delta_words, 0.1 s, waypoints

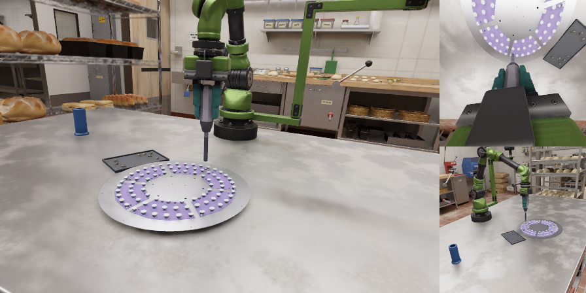R -25 109 599, 1 100 1, -98 0 17, 30. Camera 263, 2 30 95, 100 -5 0

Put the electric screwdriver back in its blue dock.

R left 2 up 9 away 2 close 30
